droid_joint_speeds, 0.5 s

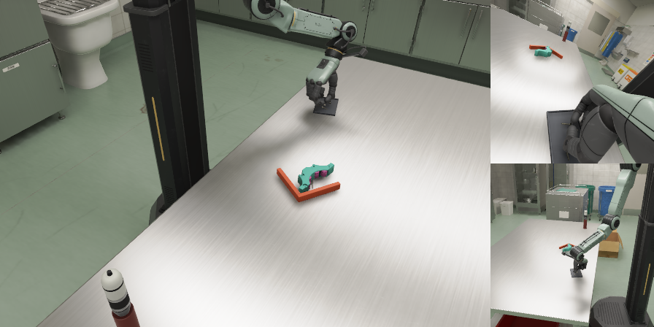R joints -42 15 57 -21 -106 165, 409 159 773, 14 -12 -98, -48 -88 4, 0, tips 23 43 128, 24 70 131, 8 52 90, -13 48 80. Torso joints 800. Base. Camera 694 -1130 1542, -33 71 -63, 91 41 -1

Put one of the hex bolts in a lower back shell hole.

[0.03, 0.00, -0.01, -0.03, 0.03, -0.04, 1.00, 0.000, 0.000, 0.000, 0.000, 0.000, 0.000, 0.000, 0.000, 0.000, 0.000, 0.000, 0.000, 0.000, 0.000, 0.000, 0.000]
